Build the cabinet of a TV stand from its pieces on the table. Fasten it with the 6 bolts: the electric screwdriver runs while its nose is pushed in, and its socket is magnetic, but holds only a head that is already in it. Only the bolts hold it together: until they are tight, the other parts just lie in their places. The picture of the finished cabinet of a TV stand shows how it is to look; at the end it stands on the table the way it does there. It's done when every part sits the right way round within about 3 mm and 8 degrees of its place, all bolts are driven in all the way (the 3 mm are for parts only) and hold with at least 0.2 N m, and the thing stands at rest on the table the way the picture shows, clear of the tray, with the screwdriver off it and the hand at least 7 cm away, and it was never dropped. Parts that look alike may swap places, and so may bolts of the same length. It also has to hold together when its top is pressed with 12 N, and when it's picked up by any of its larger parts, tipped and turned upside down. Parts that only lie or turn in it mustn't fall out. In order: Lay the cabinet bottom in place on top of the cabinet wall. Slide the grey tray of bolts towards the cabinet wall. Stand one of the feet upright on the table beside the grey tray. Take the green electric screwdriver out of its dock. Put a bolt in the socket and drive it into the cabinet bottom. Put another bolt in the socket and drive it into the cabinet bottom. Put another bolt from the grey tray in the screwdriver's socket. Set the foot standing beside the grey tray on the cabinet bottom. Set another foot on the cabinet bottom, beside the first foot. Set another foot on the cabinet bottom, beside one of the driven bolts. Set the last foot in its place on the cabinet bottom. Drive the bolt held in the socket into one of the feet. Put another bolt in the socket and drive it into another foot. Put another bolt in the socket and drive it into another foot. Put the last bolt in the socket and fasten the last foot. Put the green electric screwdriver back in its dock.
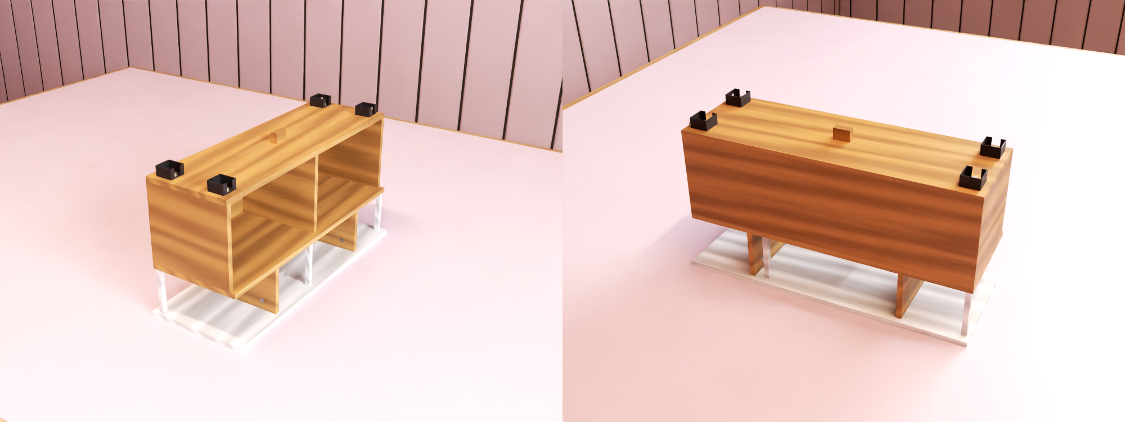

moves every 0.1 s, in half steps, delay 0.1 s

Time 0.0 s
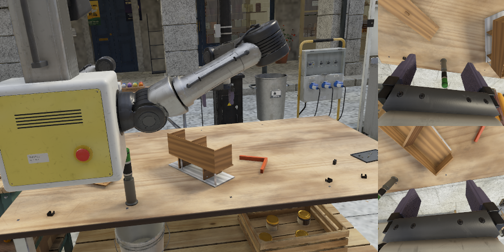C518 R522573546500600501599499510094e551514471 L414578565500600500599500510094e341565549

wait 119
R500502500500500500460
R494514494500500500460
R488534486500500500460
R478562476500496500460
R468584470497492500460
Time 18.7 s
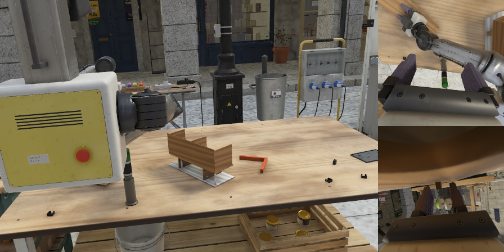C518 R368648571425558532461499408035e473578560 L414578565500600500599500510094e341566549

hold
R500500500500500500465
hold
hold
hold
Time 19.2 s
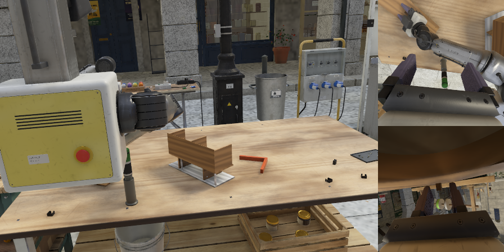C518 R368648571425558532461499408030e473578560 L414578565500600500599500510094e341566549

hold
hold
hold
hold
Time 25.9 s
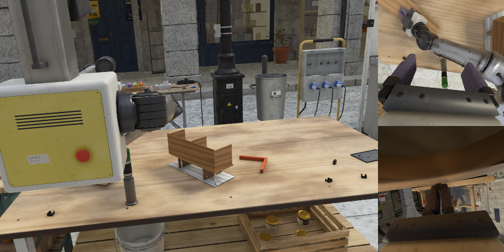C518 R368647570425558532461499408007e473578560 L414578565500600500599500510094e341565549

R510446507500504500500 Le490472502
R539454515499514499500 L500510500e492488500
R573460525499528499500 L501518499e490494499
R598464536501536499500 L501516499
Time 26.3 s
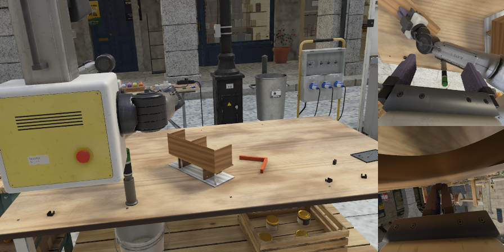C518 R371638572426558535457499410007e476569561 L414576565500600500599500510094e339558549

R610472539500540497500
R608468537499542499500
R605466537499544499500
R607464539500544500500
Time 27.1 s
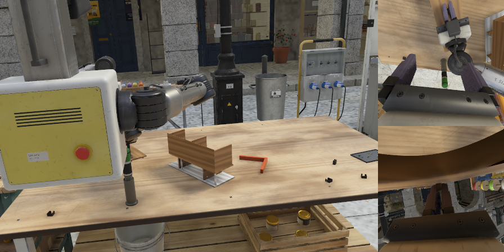C518 R415623588459560569414499450007e507558553 L414578564500600500599500510094e338558549

R604454533499544499500
R603446532499542499500
R601444533499542499500
R596440533499542499500
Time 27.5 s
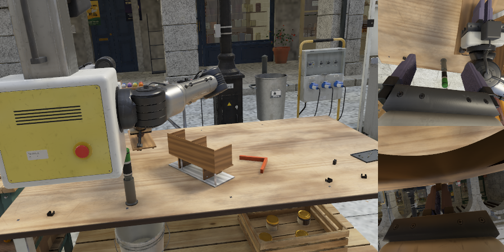C518 R437613595482561577402499478007e519551547 L414578564500600500599500510094e338558549

R591440532499540499500e530462471
R573448525499532499500
R551462516500522500500
R526474508500512500500
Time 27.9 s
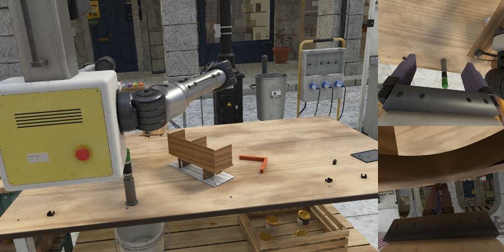C518 R455601602504562578400500505007e526545541 L414579565500600500599500510094e338559549

hold
hold
hold
hold
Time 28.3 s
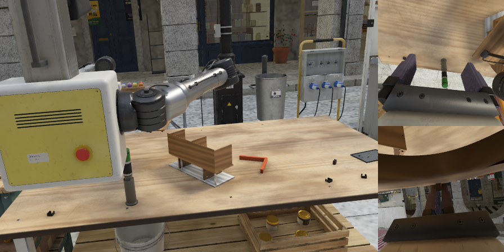C518 R458598603508562578401500510007e527543540 L414578565500600500599500510094e338558549

hold
B504500496
B514500488
B527500477
B539501466
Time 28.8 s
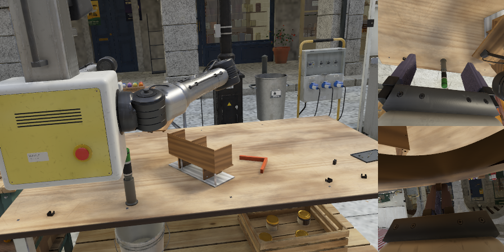C518 R461599604510562578401500513007e528543540 L416579567500600499600500508094e339558552

B550502457
R502498504 B558503450
B563505446
B566509443
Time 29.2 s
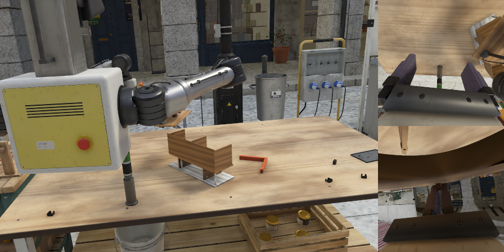C518 R478598618520562576403500525007e535543545 L428578587500600500600500495094e349558579

B566512443
B562513445
B556514450
B547514457
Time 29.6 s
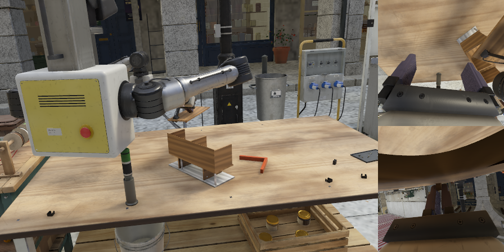C518 R497598633532562572409500540007e543543550 L443578610500600500598500479094e364558615

B537513465
B526510475
B514506487
hold
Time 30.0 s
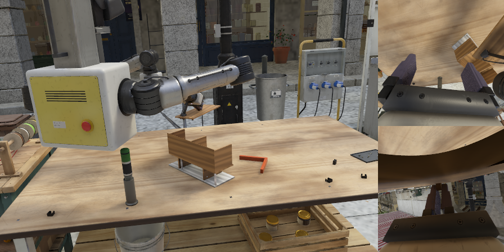C518 R507598639538562569413500549007e545543553 L451578621500600500595500470094e375558636

hold
hold
hold
hold
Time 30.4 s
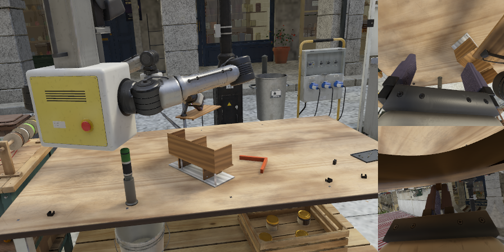C518 R507598638538562568413500549007e545543553 L451578621500600500595500470094e375558637

hold
hold
hold
hold
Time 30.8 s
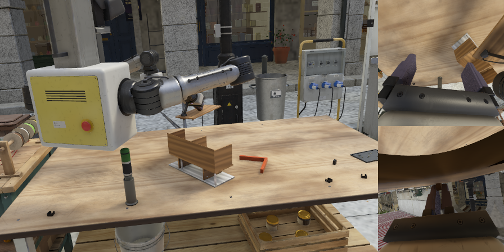C518 R507598638538562568413500549007e545543553 L451578621500600500595500470094e375558637

hold
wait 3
R513498498499508501500
R532498498493520504500
R563498492487538510500
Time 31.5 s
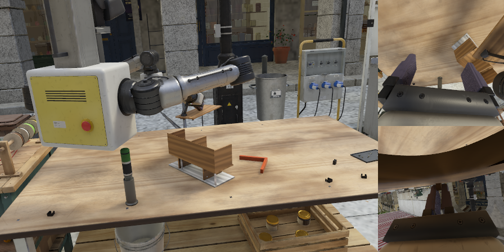C518 R508598638539562567414500551007e545543553 L451578621500600500595500470094e375558637

R592496482483556515500
R608496474482570519500
R612496466484576523500
R612496461485578527500e507496484
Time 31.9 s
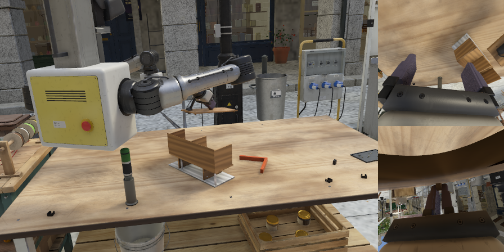C518 R525598636553573543438499578007e546542551 L451578621500600500595500470094e375558637

R609496458489578529500
R607496455494578530500
R601500453498578531500
R594498454502578530500
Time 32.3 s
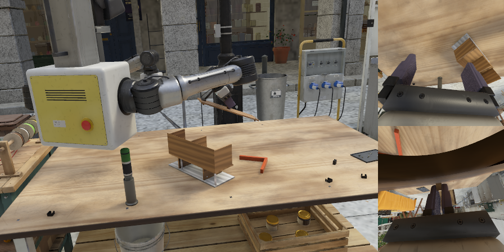C518 R548597628549587505490499600007e548543548 L451578621500600500595500470094e375558637

R592500456506578528500e508508480
R591500454512578528500
R592500450516578527500
R589500447519578524500
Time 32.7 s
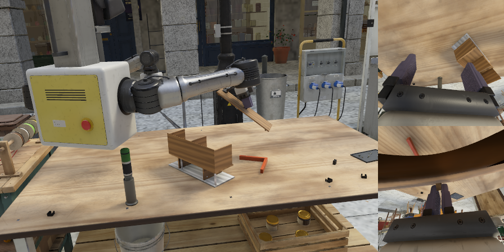C518 R568597619526596487545500589007e550545543 L451578621500600500595500470094e375558637

R587500450522578521500
R587500450524578518500
R587502447526578514500
R585502443530578509500e512506447
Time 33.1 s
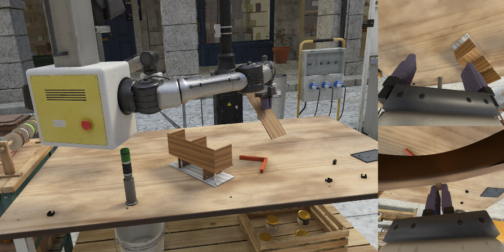C518 R586597608503600494587500550007e552549536 L451578621500600500595500470094e375558637

R584504442531578505500
R584502442531576499500
R584502442531578496500
R582504440530578492500
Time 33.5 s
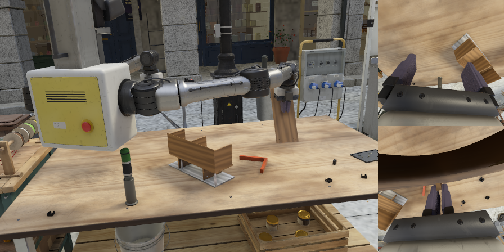C518 R605598596501599515600500496007e555551524 L451578621500600500595500470094e375558637

R581506436529578489500
R581508433527578484500
R581508430525578480500
R580508428521578475500
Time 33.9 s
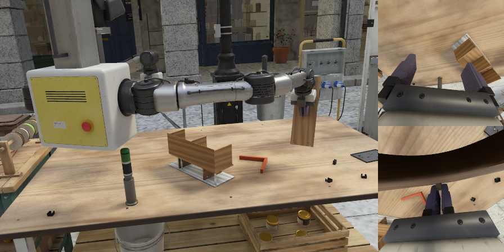C518 R622599583521593530582500442007e555553511 L451578621500600500595500470094e375558637

R579510423518578473500
R576514421515578470500
R573516415511578469500e498502487
R567522409505578469500
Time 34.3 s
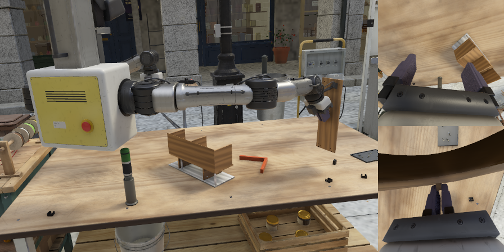C518 R639601567553582521537500407007e555555502 L451578621500600500595500470094e375558637

R564528404501578467500
R555542408496572469500
R543552417494562475500
R527556443493544482500
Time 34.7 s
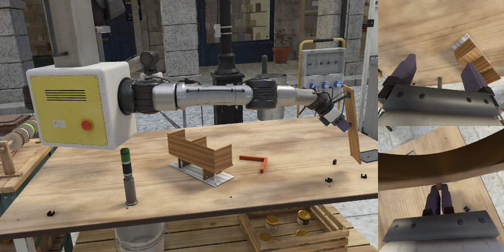C518 R652608548573568489483501401007e555557506 L451578621500600500595500470094e375558637

R514550474494522492500e500524552
R503534494497506497500
R501514501
hold
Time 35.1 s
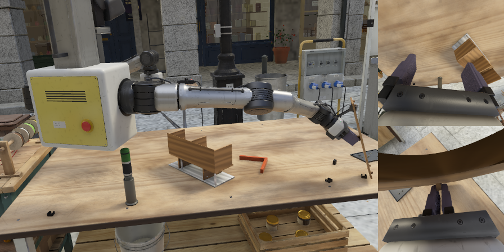C518 R656618540574561472464501407007e555562516 L451578621500600500595500470094e375559637

hold
hold
hold
hold
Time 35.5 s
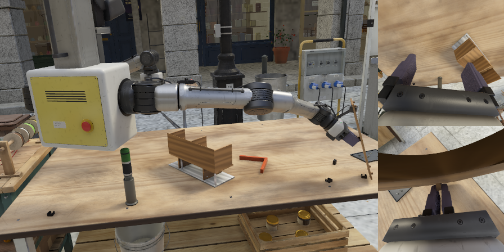C518 R656618540574561472464501407007e555563516 L451578621500600500595500470094e375558637

hold
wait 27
R500502500
R500508503
R502514504
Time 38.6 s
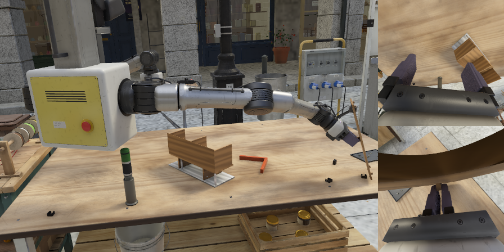C518 R656618540574561472464501407007e555563516 L451578621500600500595500470094e375558637

R500516506
R497514506
R489506506
R479502508
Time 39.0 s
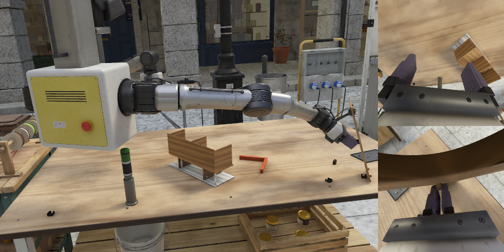C518 R656622541574561472464501407007e555565518 L451578621500600500595500470094e375558637

R469500512
R461500515
R455498518
R454498519
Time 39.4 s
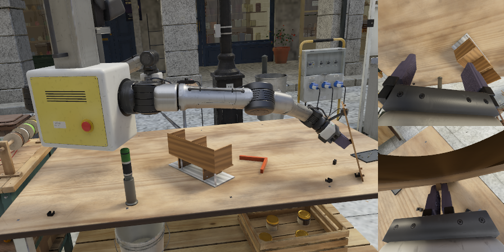C518 R649622544574561472464501407007e555562512 L451578621500600500595500470094e375558637

R452500521
R452502518
R451500519
R454500519
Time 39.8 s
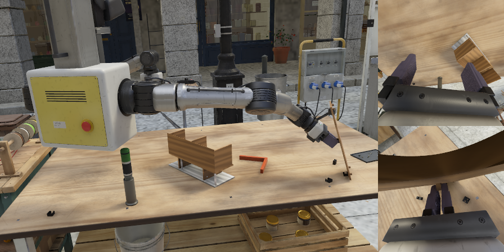C518 R638622548574561472464501407007e555560506 L451578621500600500595500470094e375558637

R452498521
R454500519
R452500518
R454500519
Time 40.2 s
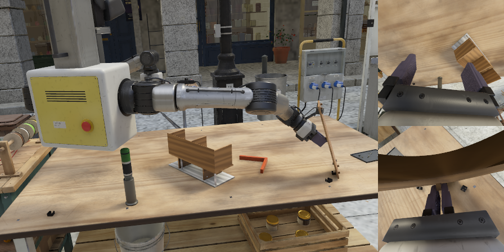C518 R628621552574561472464501407007e555559502 L451578621500600500595500470094e375558637

R454500519
R454502519
R452502518
R451500519e502494504
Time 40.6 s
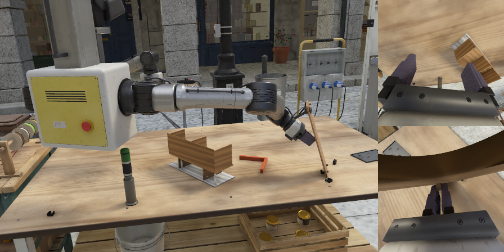C518 R618622556574561472464501407007e555559501 L451578621500600500595500470094e375558637

R452500521
R454500522
R454500519
R452498518
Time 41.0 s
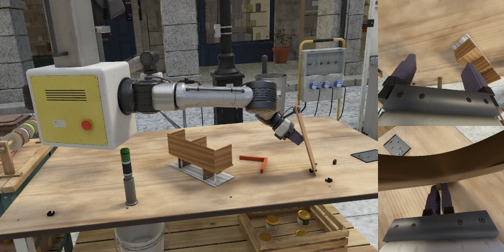C518 R608622560574561472464501407007e555558501 L451578621500600500595500470094e375558637

R452500518
R454500519
R454500522
R455500521
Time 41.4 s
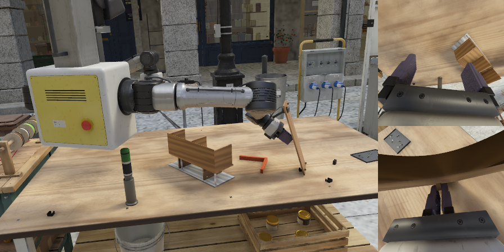C518 R598621563574561472464501407007e555559503 L451578621500600500595500470094e375558637

R458500518
R464500515
R473500510
R485500507
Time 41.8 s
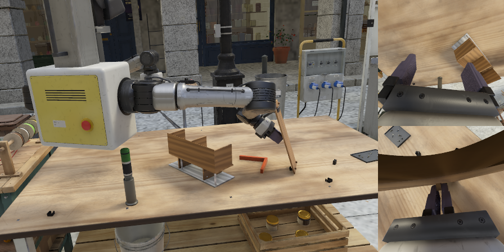C518 R590622567574561472464501407007e555559505 L451578621500600500595500470094e375558637

R497498503
R503496500
R504496498
hold
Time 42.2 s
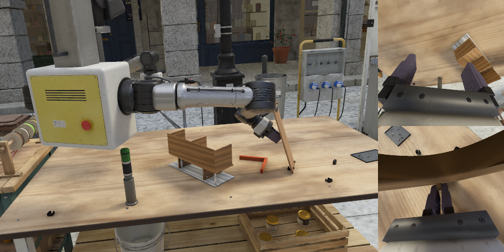C518 R589621567574561472464501407007e555559506 L451578621500600500595500470094e375558637

hold
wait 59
R500494500
R500482500
R503470500
